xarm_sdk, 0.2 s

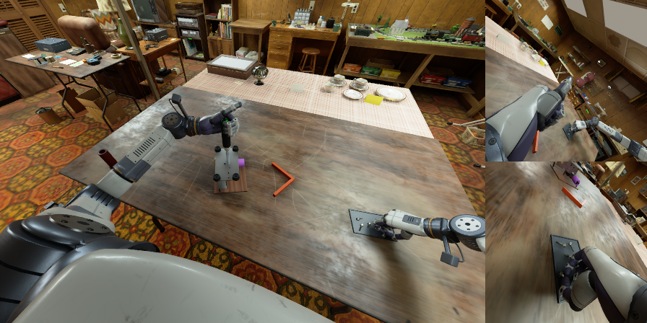R 511 -380 -1, 0 -1 -100, 40 92 -1, 0, tips 18 38 106, 20 53 107, 7 44 65, -10 40 59, -21 40 53. L 514 196 309, -26 -97 -3, -97 26 -2, 0, tips 66 -95 79, 22 -35 64, 5 -34 67, -11 -33 67, -28 -42 74. Base. Head 22 49. Camera 121 28 651, 60 24 -76, 37 -93 0
right.set_servo_cartesian([510.9, -379.5, -0.9, -179.5, 0.1, 156.4])
right.set_gripper_position(0)
right.move_thumb(18.0, 38.0, 105.5)
right.move_index(20.0, 52.7, 107.2)
right.move_middle(6.6, 43.6, 65.2)
right.move_ring(-9.8, 39.9, 58.7)
right.move_little(-21.1, 39.9, 52.9)
left.set_servo_cartesian([513.7, 195.8, 309.1, -148.6, -87.7, -136.4])
left.set_gripper_position(0)
left.move_thumb(65.7, -95.0, 79.4)
left.move_index(22.2, -35.3, 64.4)
left.move_middle(5.0, -33.6, 67.2)
left.move_ring(-11.0, -32.9, 67.2)
left.move_little(-28.3, -41.8, 73.7)
base.move(0.0, 0.0, 0.0)
head.move(22.0, 49.4)

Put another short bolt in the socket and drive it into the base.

right.set_servo_cartesian([511.2, -380.4, 4.1, -179.5, 0.0, 156.4])
right.set_gripper_position(2)
right.move_thumb(18.0, 44.0, 102.5)
right.move_index(20.0, 46.7, 104.1)
right.move_middle(6.6, 44.6, 63.2)
right.move_ring(-9.9, 40.8, 57.1)
right.move_little(-20.9, 40.4, 52.3)
left.set_servo_cartesian([514.6, 196.6, 304.7, -147.6, -88.3, -137.5])
left.move_thumb(64.1, -96.0, 79.6)
left.move_index(22.0, -38.7, 59.1)
left.move_middle(4.8, -37.8, 60.6)
left.move_ring(-11.3, -35.5, 61.7)
left.move_little(-28.5, -41.5, 71.8)
head.move(21.9, 49.4)
